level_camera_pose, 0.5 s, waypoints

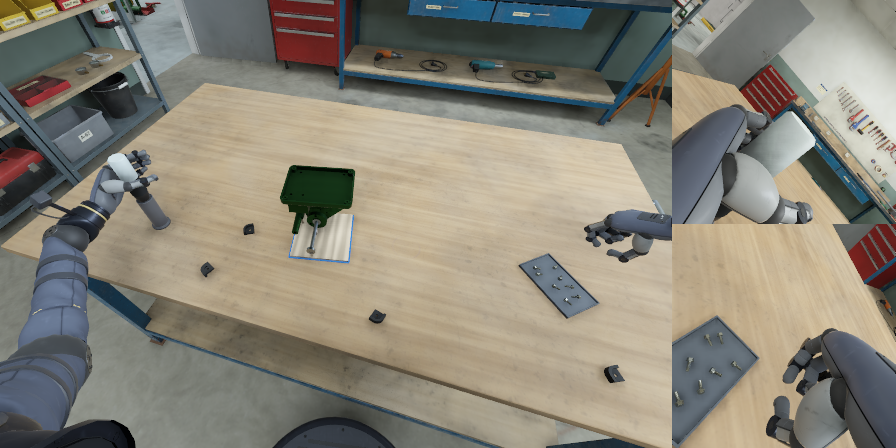R 601 554 385, 0 100 -1, -57 0 82, 6, tips 17 32 106, 18 62 108, 6 44 74, -10 40 66, -21 39 60. L -455 457 560, 84 -5 54, 54 13 -83, 72, tips 15 -5 125, 21 -92 126, 4 -93 125, -12 -95 122, -28 -96 107. Base. Head 7 50. Camera 637, 0 77 64, 100 0 0
R650638346500600499443500582006t500500500i500500500m500500500r500500500l500500500 L386614390584495554554513417072t500500500i500500500m500500500r500500500l500500500 B500500500 E500500

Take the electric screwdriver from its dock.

R650638346500600499443500582007t500501500 L390614392584495554554513417080t500506499i500497500m500499500 B500500499
